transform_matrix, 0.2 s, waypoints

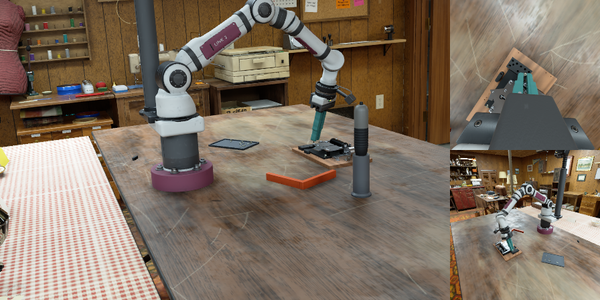R 457 91 49, -13 24 -96, 86 51 1, 6. Camera -315 -1402 450, 29 92 -25, 95 -32 -7
matrix: -0.496 0.858 -0.132 0.457 0.823 0.513 0.244 0.091 0.277 0.012 -0.961 0.049; gripper: 0.006

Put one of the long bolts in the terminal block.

matrix: -0.496 0.859 -0.131 0.458 0.823 0.513 0.244 0.092 0.277 0.013 -0.961 0.047
